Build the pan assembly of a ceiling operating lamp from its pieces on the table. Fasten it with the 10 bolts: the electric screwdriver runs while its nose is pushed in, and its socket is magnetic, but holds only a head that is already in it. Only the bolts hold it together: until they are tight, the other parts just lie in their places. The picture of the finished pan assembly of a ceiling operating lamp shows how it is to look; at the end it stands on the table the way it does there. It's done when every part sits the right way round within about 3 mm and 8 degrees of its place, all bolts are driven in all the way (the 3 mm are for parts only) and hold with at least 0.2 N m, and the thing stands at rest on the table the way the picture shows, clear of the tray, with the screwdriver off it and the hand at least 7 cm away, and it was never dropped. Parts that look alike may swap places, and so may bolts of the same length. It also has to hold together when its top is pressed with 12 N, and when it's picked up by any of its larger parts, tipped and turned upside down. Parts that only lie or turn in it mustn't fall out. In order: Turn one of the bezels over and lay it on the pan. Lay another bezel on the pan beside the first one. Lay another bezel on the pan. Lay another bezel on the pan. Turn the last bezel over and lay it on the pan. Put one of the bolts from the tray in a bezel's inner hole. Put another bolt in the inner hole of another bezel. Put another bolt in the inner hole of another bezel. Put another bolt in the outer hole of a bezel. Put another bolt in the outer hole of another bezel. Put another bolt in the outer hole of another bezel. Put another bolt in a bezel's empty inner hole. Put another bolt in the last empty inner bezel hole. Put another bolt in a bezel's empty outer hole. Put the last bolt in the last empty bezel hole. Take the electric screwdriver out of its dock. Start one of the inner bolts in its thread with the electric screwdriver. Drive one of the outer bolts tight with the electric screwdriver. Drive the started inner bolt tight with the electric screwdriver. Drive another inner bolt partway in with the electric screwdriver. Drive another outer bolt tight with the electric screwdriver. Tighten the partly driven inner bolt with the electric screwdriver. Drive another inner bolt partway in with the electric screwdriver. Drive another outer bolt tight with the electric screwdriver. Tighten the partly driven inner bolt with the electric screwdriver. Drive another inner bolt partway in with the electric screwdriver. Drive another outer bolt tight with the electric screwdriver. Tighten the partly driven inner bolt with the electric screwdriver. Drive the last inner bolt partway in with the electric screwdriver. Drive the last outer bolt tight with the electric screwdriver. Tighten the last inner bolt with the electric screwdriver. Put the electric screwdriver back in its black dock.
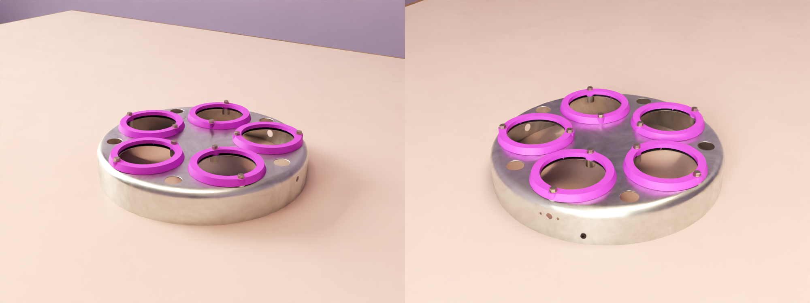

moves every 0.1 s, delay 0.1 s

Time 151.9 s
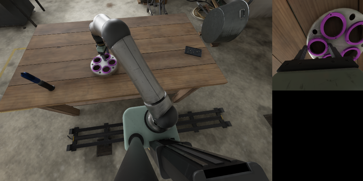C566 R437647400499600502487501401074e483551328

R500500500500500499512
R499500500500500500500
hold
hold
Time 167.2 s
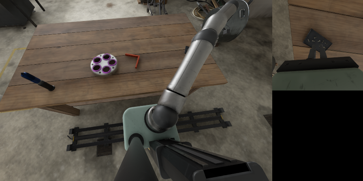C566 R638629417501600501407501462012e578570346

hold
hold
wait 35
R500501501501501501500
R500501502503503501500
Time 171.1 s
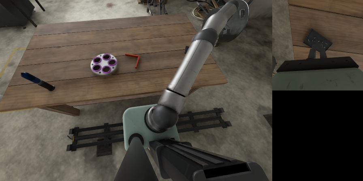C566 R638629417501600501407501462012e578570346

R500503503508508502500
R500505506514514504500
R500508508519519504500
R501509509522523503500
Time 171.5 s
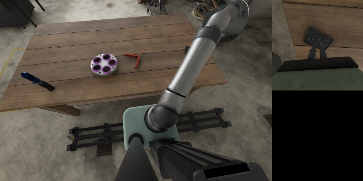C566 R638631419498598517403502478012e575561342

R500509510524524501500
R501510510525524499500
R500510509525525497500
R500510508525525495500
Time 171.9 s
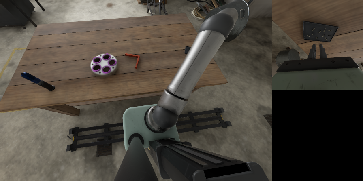C566 R639635422509586551401502515012e571548334

R500507505518519494500
R500504501509511495500
R499506502506506497500
R500507502505505498500
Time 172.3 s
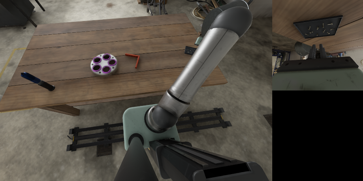C566 R638638423529571564408503539012e578544326

R501504500504505498500e544509470
R498504499503505498500e545514469
R501500501504505498500e541518472
R500498504505504498500
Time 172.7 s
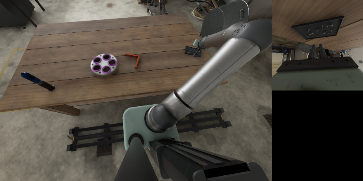C566 R638641423537566565411503546012e596550314

R501498503506505498500
R499505505507507497500
R500512507509509495500
R501516508508508495500
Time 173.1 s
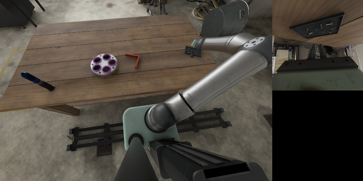C566 R638641424544560567415502553012e602555311

R503517506505505497500
R503513505
R503509503
hold
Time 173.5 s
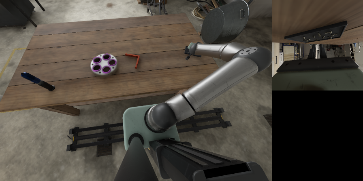C566 R639647426552552568420502560012e608566313

R500502500
hold
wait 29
R500501500
R501503500
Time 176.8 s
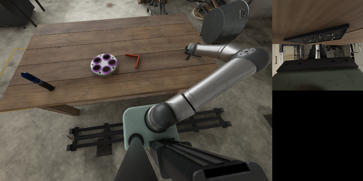C566 R640649427552552568420502560012e608567314

R501506500
R501508500
R500508501
R500506501
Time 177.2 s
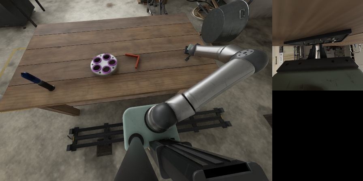C566 R640652427552552568420502560012e609569315

R500503500
hold
hold
R500502500
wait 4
R500502500500500500488
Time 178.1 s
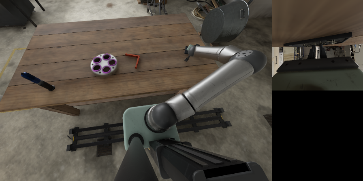C566 R640652427552552568420502560012e609570315

hold
hold
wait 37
R500500499
R500494499
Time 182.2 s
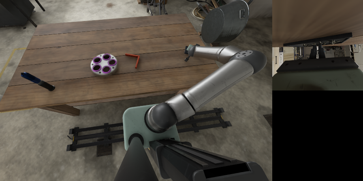C566 R640652427552551568420502560006e610570315

R499485499499499500500
R491478498498495501500
R481478496497491502500
R470481494495485503500
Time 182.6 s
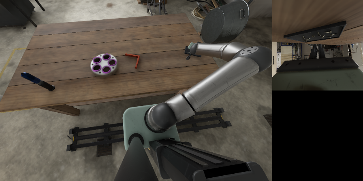C566 R636644426547554570416503554006e606561311

R460487492492479504500
R455489491491476504500
R452489491490474504500
R451488491490474503500
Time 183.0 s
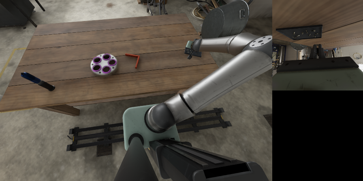C566 R620639424523563574404503527006e600551308

R450487492490475501500
R450488492490475500500
R449489491490474500500
R450492490490474499500
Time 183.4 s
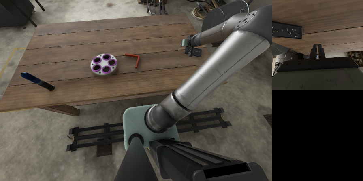C566 R598634421494574567401503488006e580536313

R449495491489474497500
R449497492490474496500
R450499491491474496500e483498508
R450499490491474495500
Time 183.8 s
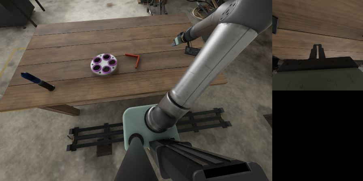C566 R572632417473584546416502446006e566531317

R448499490491474494500
R448499491492474493500
R449499490493474492500
R449499491495474492500
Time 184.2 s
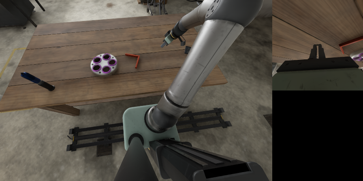C566 R548631413469592523444502417006e556530321

R449501492495475492500e480501510
R449502492496475491500
R448502491497474490500
R449501489498474490500
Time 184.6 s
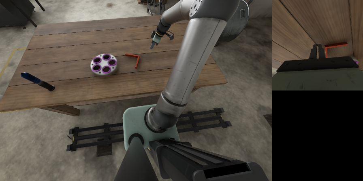C566 R528632410475596509475502403006e549531325

R451500489499475490500
R450499490500475490500
R448499491500474490500e474504505
R448499490501474491500
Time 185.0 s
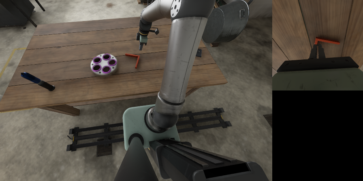C566 R504632405489599500515502401006e537531327

R448499489503475491500
R448499489504475491500
R448501490505474491500
R449503490506474492500
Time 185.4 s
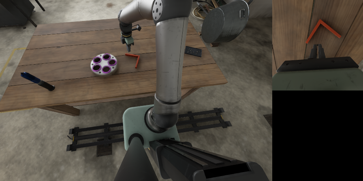C566 R481632400503600503552501414006e524532328

R450504490506475493500
R451502489507475493500e475505498
R451501487508474494500
R451502487509474495500
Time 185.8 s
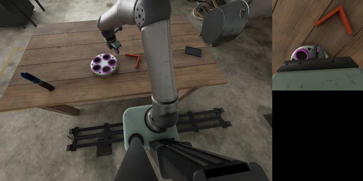C566 R458633394511598516581501441006e512534327

R451503489509475495500
R456505492508478496500
R463509493507481498500
R474513494505487499500
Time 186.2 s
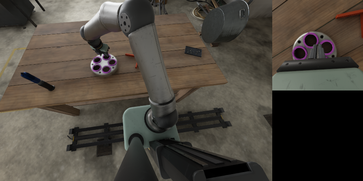C566 R436636388508594533597500477006e499537324

R486515496503493500500
R495512498501497500500
R499507499
R499503500
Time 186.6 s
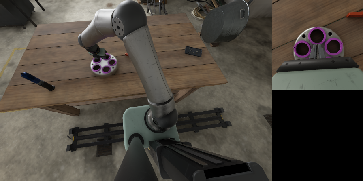C566 R432641387506593536599500483006e496539325

hold
hold
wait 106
R501501500
R501503501
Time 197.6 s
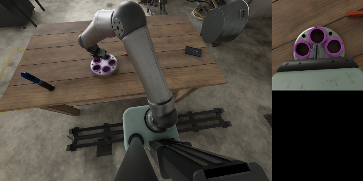C566 R432641387506593535599500483006e495539325

R501505501
R501505500
R500504500
R500502500
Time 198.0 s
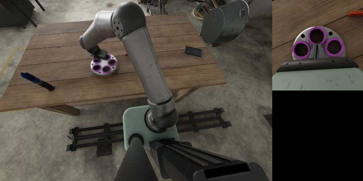C566 R432643387506593536599500483006e495540325

hold
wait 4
R500501500
R500503501
R500504501
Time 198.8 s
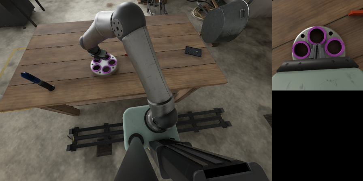C566 R432643387506593536599500483006e495540325

R500504501
R500503500
hold
hold
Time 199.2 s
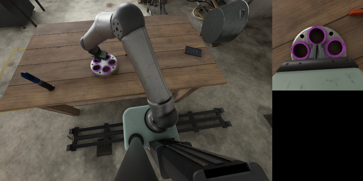C566 R432645388506593535599500483006e494541326

hold
hold
hold
hold
hold
hold
R499500499
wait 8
R500501499
R500502500e502501503
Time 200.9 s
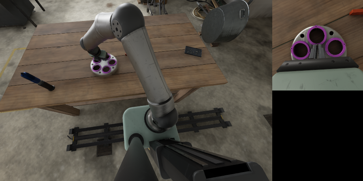C566 R432645387506593535599500483006e494541326

R500502500
R500502501
R500502501
R500502502
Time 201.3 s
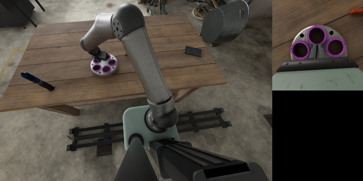C566 R432646387506593535599500483006e494541327

hold
R499502502
R499502501
R499503500
R500503499
hold
R501503500
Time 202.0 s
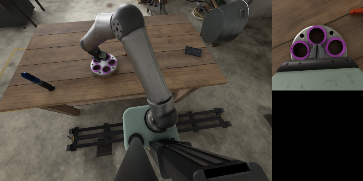C566 R432646387506593536599500483006e494541326

hold
R501503501
R500503501
hold
R499502501
R499501501
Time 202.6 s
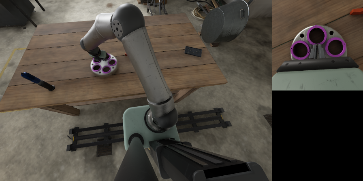C566 R432646387506593536599500483006e494541327

hold
hold
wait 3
R499501501500500501514
R499501501500500501504
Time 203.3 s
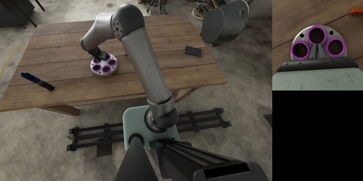C566 R432646387506593535599500483006e494541327

hold
hold
hold
hold
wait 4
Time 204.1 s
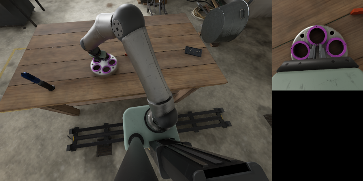C566 R432646388506593535599500483010e494541327

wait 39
R501499500
R501498500
R502493500500499500500
R503486500
R511481502498497500500
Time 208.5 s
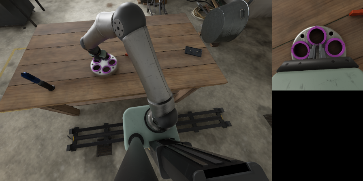C566 R432643388505593536599501484010e495541326

R522482504495494500500
R536486507492492501500
R546492507490489501500
R552496508489487501500e546493509
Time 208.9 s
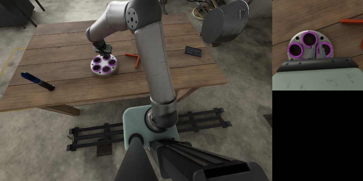C566 R444636389501596528600500494010e505535326

R552496508488487500500
R552495510488487499500
R552495511489487499500
R552496511489487498500e535507511
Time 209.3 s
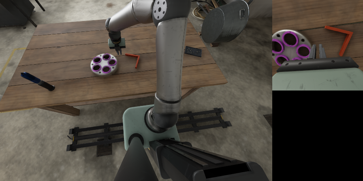C566 R471634393498600509599501516010e528534330

R551497510488487497500
R552499509488487497500
R552499508489486497500
R552499509490486496500
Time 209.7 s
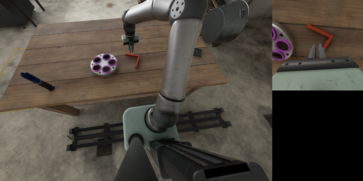C566 R494633397502600491593501536010e541538335

R551499509490487495500
R550499508490487494500
R551499508490487494500e515515511
R552498509490487494500
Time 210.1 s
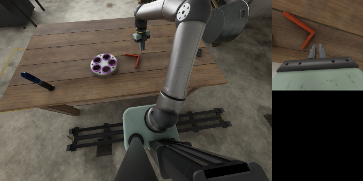C566 R514632400511597479585501552010e546541338

R552497510490487493500
R551497510491487492500
R552499509492487492500
R553500509492487492500
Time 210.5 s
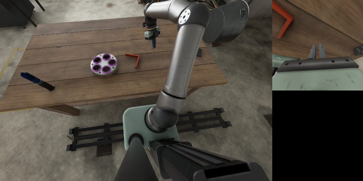C566 R538630404526591469574502568010e551548342

R554501509492486491500e510513508
R554501510493486490500
R553499511494487490500
R550500511494487490500
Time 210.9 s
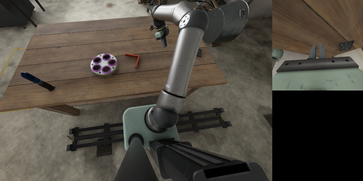C566 R565630409547582466557502582010e555554346

R547506509494487490500
R547510510495486490500
R548511511496486490500e510511504
R549511510497487489500
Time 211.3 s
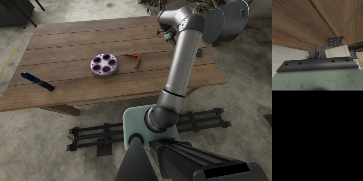C566 R584633412562572470541503591010e557558348

R550511509497487489500
R549511509497487489500
R548513508498487490500
R542516507499488491500e513509500
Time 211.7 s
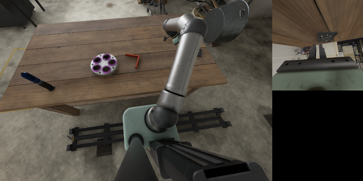C566 R606638416578559479524503597010e561562349

R534518504499491493500
R523519502500495496500
R513518499501497498500
R507514498
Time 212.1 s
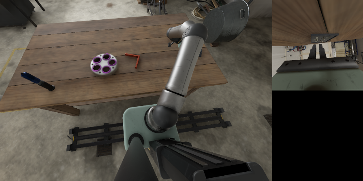C566 R619645418585552487513502599010e566567350

R504508499
R501503501
R500501500
hold
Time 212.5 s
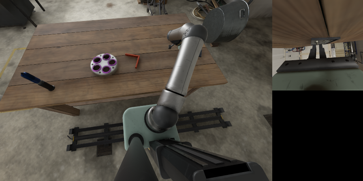C566 R621649417585552488512502599010e567569351

hold
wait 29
R501501500
R502503500
R502505499
